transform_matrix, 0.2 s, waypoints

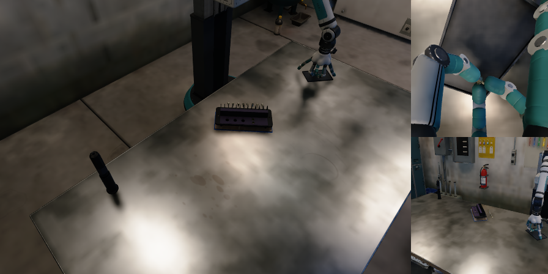R 680 26 20, -1 0 -100, 39 -92 0, 11, tips 0 -13 130, 98 -32 141, 9 11 131, -9 11 131, -95 -31 142. Base. Camera 1110 -1314 973, -45 46 -76, 72 69 -1
matrix: 0.920 0.391 -0.007 0.680 0.391 -0.920 -0.003 0.026 -0.008 0.000 -1.000 0.020; gripper: 0.011; thumb: 0.000 -0.013 0.130; index: 0.098 -0.032 0.141; middle: 0.009 0.011 0.131; ring: -0.009 0.011 0.131; little: -0.095 -0.031 0.142
base: 0.000 0.000 0.000

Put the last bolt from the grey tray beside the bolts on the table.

matrix: 0.921 0.390 -0.006 0.646 0.390 -0.921 -0.002 -0.045 -0.007 0.000 -1.000 0.019; gripper: 0.010; index: 0.102 -0.034 0.138; middle: 0.008 0.010 0.130; ring: -0.008 0.012 0.131
